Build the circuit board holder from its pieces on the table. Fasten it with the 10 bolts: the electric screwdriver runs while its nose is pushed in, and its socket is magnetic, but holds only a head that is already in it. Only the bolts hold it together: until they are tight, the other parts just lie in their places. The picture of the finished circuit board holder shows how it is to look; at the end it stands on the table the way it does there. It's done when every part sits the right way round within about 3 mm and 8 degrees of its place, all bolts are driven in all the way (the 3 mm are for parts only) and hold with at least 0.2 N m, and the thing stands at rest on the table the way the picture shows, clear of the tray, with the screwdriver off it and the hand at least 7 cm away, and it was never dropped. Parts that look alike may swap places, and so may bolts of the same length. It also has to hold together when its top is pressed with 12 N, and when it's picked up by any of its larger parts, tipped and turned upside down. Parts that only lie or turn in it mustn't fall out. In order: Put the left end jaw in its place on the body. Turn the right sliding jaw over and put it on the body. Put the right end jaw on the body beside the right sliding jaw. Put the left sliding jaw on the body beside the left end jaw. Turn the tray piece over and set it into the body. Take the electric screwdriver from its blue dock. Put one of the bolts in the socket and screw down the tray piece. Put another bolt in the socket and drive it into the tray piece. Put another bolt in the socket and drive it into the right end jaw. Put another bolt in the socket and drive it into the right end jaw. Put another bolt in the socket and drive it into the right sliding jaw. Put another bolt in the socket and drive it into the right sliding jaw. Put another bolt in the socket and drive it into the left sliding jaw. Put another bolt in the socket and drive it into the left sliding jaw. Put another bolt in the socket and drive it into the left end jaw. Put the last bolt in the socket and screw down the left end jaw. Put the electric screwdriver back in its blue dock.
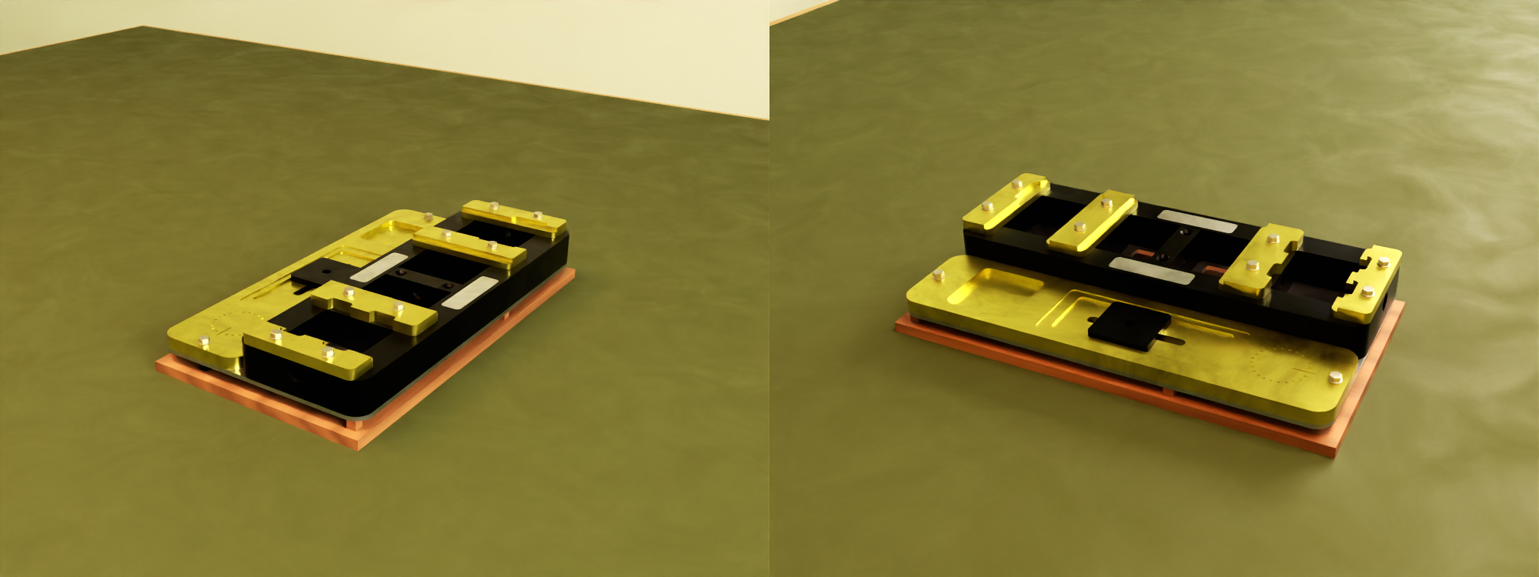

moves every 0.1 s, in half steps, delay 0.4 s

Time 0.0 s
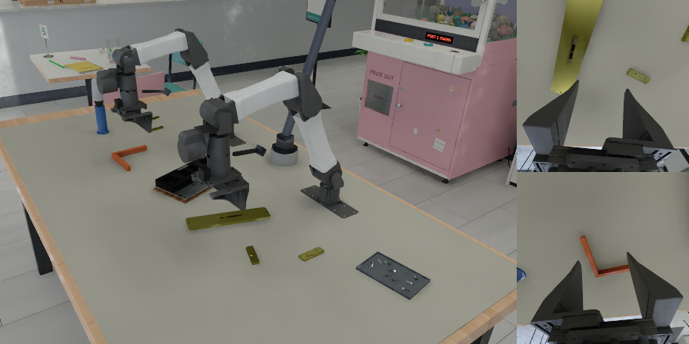C527 R406655630503600501558499418075 L491656510501600501558501419075

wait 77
E502501
E506504
E509506
hold
hold
hold
hold
hold
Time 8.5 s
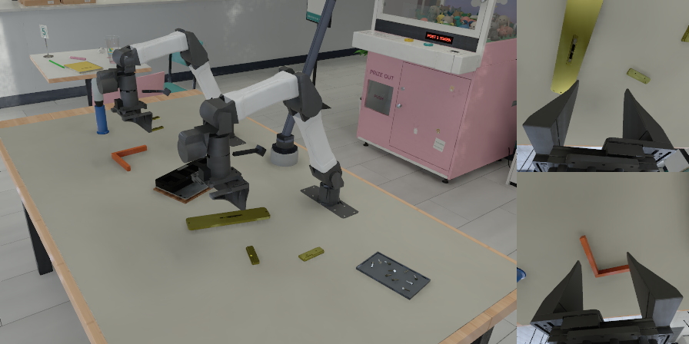C527 R406655630503600501558499418075 L491656510501600501558501419075

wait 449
R499498502500500500467 L501500498500498500462
R491486509498500506500 L503502492497490500500
R484468516494500513500 L506504485492480501500
R475440531488500524500 L511512474486464502500
R472416546485498531500 L517520466480450503500
R477402560485498536500 L516522460479442505500
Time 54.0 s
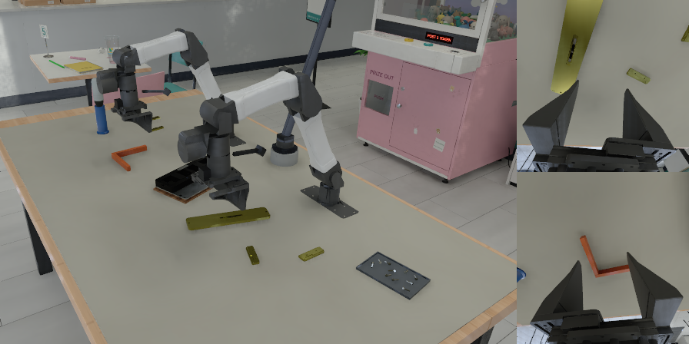C527 R406655631503600501558499418060 L491656510501600501559500419056

R485400566486500537500 L516522457478438507500
R489406571489500536500 L514522456477438508500
R487412574495500535500 L518522457476438510500
R483426586500500532500 L520520455477436511500
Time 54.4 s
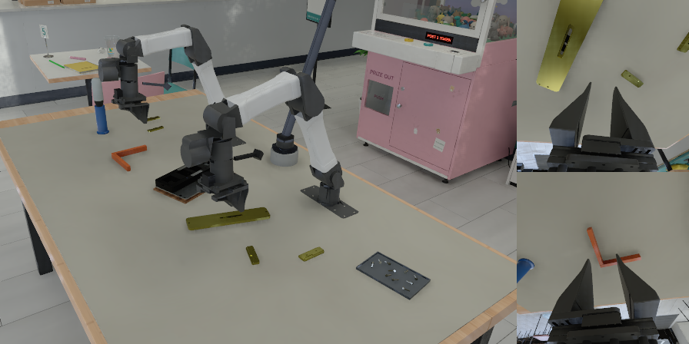C527 R401644636489599494558502419042 L493660505501600493576495436037

R478440597505502531500 L522518455477436511500
R471456610511504525500 L525518454476436513500
R471474614514504518500 L527516455476438513500
R468498617520502507500 L527514455478444514500
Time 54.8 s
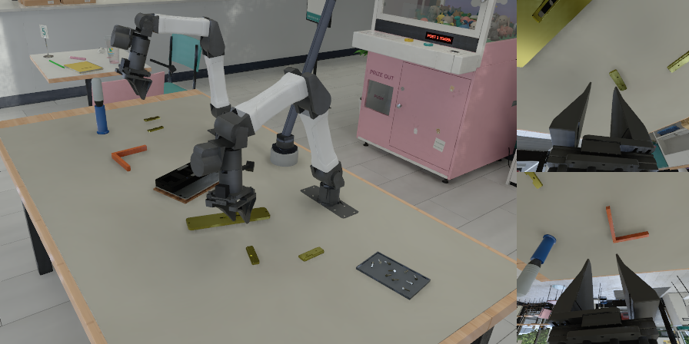C527 R399627649468594488557509418042 L496665497502598481595492471037

R467518616521502498500 L525510459481452513500
R466532613521504491500 L519506469486464510500
R466544611520504485500 L514502480488474506500
R468560604518502478500 L508498489492484504500
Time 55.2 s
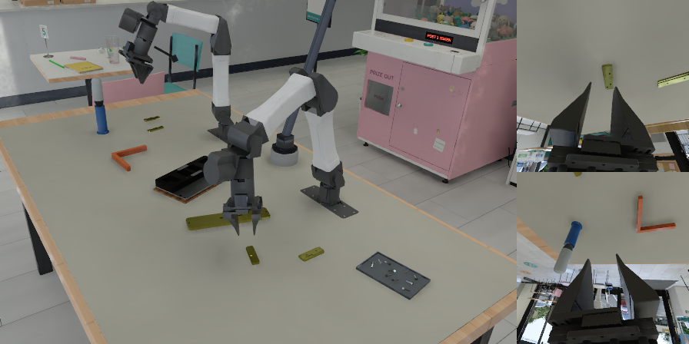C527 R393621668456590495553522418042 L500669489505595469599498511037

R471572597513502475500
R471582585509502470500
R474588575508500469500
R482594563503500468500
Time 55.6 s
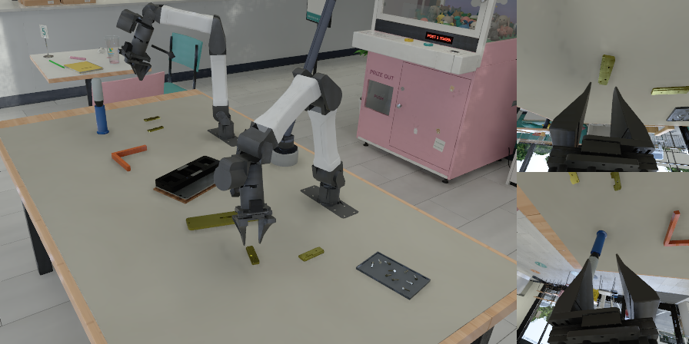C527 R388626689461592508553529421042 L502672484507593463595505531037

R494600560502500467500
R500602559499500467500
R506602558499498467500
R510598551498498469500
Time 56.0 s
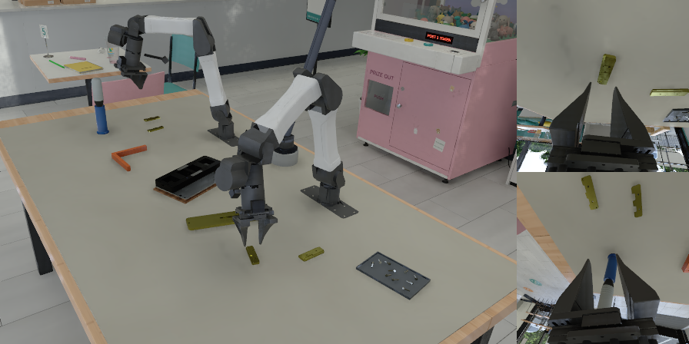C527 R384642703480597512558522422042 L503672484508593463594505532037

R512588543497500473500
R510568531497500480500
R507548525499500487500
R503528517
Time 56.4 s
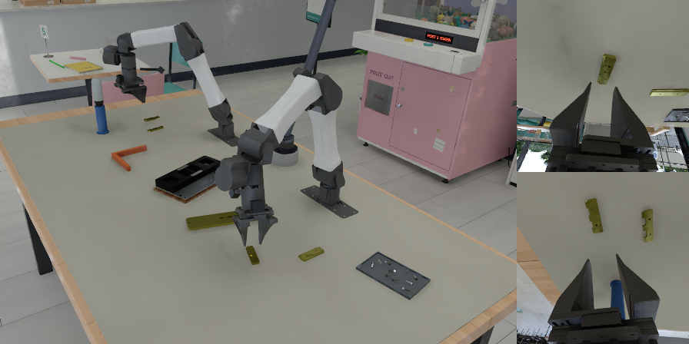C527 R384660712501599511562508422042 L503672484508593463594505532037

hold
hold
hold
hold
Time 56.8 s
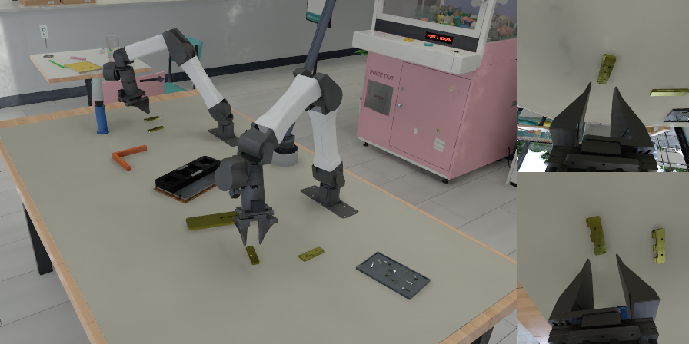C527 R387670717512599509562499422042 L503672484508593463594505532037

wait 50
L502498497
L503516500498498499500
L505534503500500497500
L505540503
L505540506
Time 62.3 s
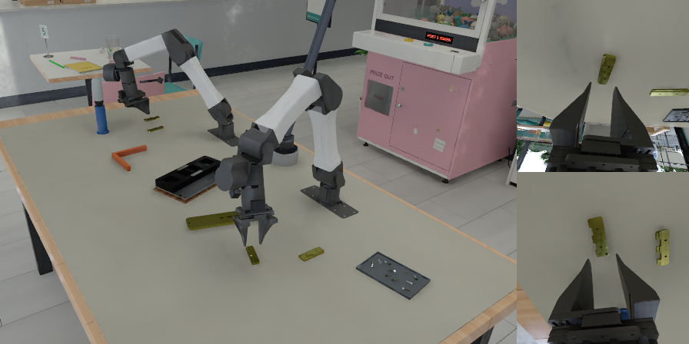C527 R386671717512599509562500422042 L503672484508593463594505532037

L504536505
L503532507
L502528504
L502524504501500496485
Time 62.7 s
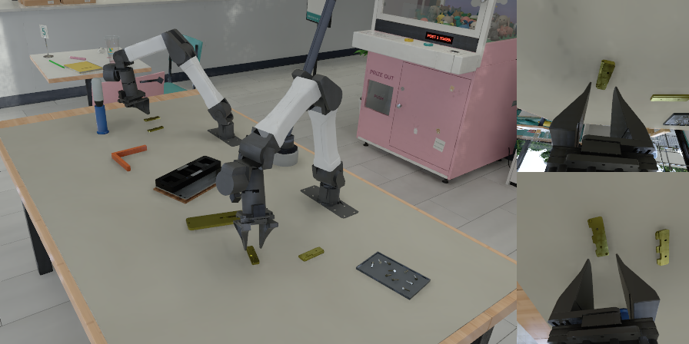C527 R386671717512599509562500422042 L503676485507592462595506532037

L504522505
L504520505502498497500
L505520506504498498478
hold
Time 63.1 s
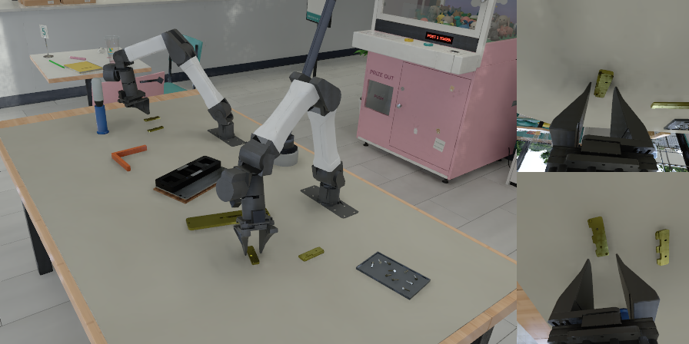C527 R386671717512599509562500422042 L503680485508592463595505532035

hold
hold
hold
hold
